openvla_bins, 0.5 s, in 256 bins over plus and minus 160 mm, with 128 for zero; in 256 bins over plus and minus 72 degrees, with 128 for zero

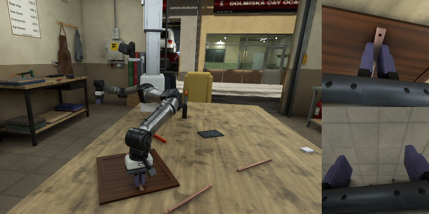R -563 -47 1709, -2 97 25, 2 25 -97, 94. L -84 283 707, -2 97 25, -94 7 -34, 12. Base. Camera 1235, 2 -97 -25

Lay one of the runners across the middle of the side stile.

128 128 128 128 128 128 255 128 129 129 128 128 128 26 128 128 128
